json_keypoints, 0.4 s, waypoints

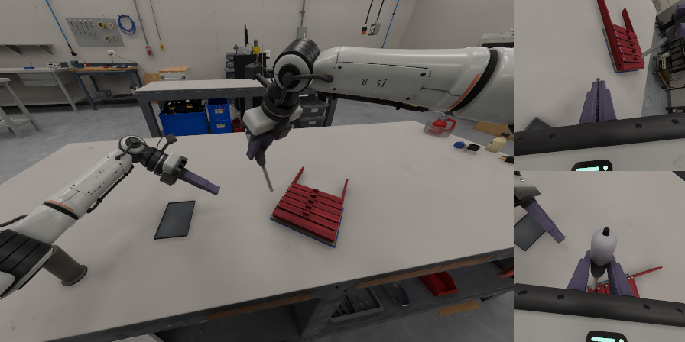R 594 20 221, 46 27 -85, 62 -78 9, 30. L 580 156 84, 2 -81 -58, -43 -53 73, 2. Base. Camera 158 3 460, 82 3 -57, 4 -100 0
{"right": {"points": [538.8, -11.9, 322.6, 578.7, 39.5, 218.8, 609.6, 1.0, 223.4]}, "left": {"points": [577.5, 253.9, 153.5, 575.3, 150.5, 91.7, 584.6, 161.9, 76.1]}, "base": [0.0, 0.0, 0.000]}

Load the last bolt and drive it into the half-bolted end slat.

{"right": {"points": [520.7, 23.0, 328.9, 598.4, 50.2, 239.4, 607.1, 11.9, 244.0]}, "left": {"points": [588.1, 232.3, 132.4, 582.1, 119.9, 89.8, 598.8, 124.5, 79.9]}, "base": [0.0, 0.1, 0.001]}
